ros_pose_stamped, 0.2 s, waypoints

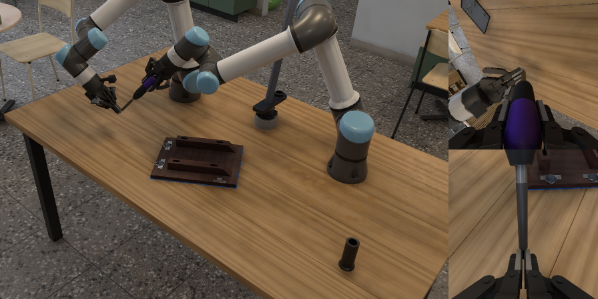R 464 -408 871, -33 56 -76, 87 50 0, 2. L 390 -285 997, 35 -57 -74, 11 81 -58, 31. Camera 1465 943 1866, -63 -50 -59, -64 77 4
right_pose: {position: {x: 0.4644, y: -0.4084, z: 0.8712}, orientation: {x: -0.468, y: -0.812, z: -0.173, w: 0.303}}
right_gripper: {position: 0.0019}
left_pose: {position: {x: 0.3901, y: -0.2854, z: 0.9972}, orientation: {x: -0.006, y: 0.932, z: -0.309, w: 0.188}}
left_gripper: {position: 0.0312}

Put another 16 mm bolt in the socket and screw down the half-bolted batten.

right_pose: {position: {x: 0.4640, y: -0.4084, z: 0.8720}, orientation: {x: -0.468, y: -0.811, z: -0.173, w: 0.304}}
right_gripper: {position: 0.0000}
left_pose: {position: {x: 0.3904, y: -0.2863, z: 0.9966}, orientation: {x: -0.059, y: 0.930, z: -0.322, w: 0.168}}
left_gripper: {position: 0.0213}
